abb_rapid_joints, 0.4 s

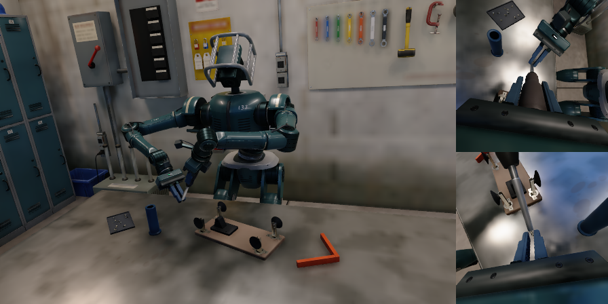R joints 74 63 -93 120 -103 33 -3, 441 -125 81, 35 62 -70, 87 -49 0, 10. L joints 85 16 -75 69 -66 86 -43, 493 -33 206, -29 -53 -80, -96 18 23, 36. Torso joints 321. Base. Camera 1493 541 677, -87 -36 -32, -35 93 -10
T_ROB_R: MoveAbsJ [73.5,63.0,-93.0,120.4,-103.4,33.4,-2.7], vmax, fine, tool0;
T_ROB_R: g_MoveTo 9.6;
T_ROB_L: MoveAbsJ [85.2,16.0,-74.6,68.9,-65.6,85.8,-42.9], vmax, fine, tool0;
T_ROB_L: g_MoveTo 35.9;
Set_torso [321.3];
Set_base [0.0,0.0,0.0];

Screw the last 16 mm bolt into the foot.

T_ROB_R: MoveAbsJ [75.6,67.1,-93.2,119.9,-99.3,36.5,-19.3], vmax, fine, tool0;
T_ROB_R: g_MoveTo 9.8;
T_ROB_L: MoveAbsJ [90.8,17.9,-76.1,68.8,-66.6,90.7,-35.6], vmax, fine, tool0;
T_ROB_L: g_MoveTo 0.0;
Set_base [0.0,-0.3,0.0];
